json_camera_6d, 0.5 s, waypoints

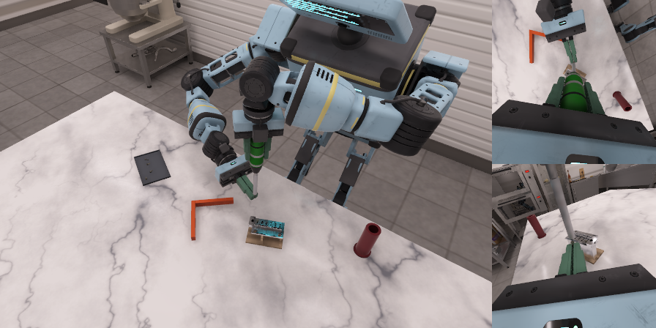R 19 88 904, 55 71 -43, -83 41 -39, 2. L 26 -25 774, -1 70 72, 99 -7 8, 35. Base. Camera 798, 1 -70 -71
{"right": {"position": [0.019, 0.088, 0.904], "rotation": [0.102, -0.574, -0.812, -0.827, 0.405, -0.390], "gripper": 0.002}, "left": {"position": [0.026, -0.025, 0.774], "rotation": [-0.112, -0.714, 0.691, 0.994, -0.075, 0.084], "gripper": 0.035}, "base": [0.000, 0.000, 0.000]}

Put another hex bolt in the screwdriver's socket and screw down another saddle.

{"right": {"position": [0.019, 0.086, 0.897], "rotation": [0.102, -0.574, -0.812, -0.827, 0.405, -0.390], "gripper": 0.000}, "left": {"position": [0.027, -0.026, 0.772], "rotation": [-0.111, -0.711, 0.695, 0.994, -0.072, 0.086], "gripper": 0.000}, "base": [0.000, 0.000, 0.000]}
